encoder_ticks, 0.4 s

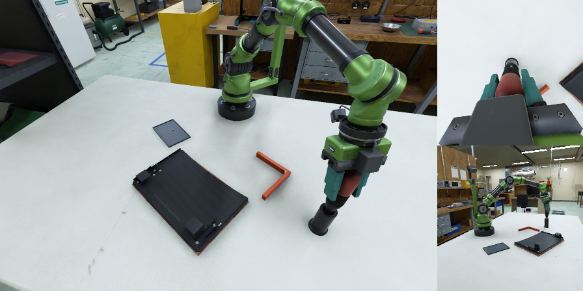R joints 8 41 -3 64 -21 73 -9, 572 -104 168, 22 -8 -97, -34 -94 0, 41. Camera 678 -441 542, -65 33 -69, 47 88 -2
2138,2514,2019,2774,1806,2874,1942,41

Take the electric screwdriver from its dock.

2134,2499,2008,2673,1763,3017,1882,31
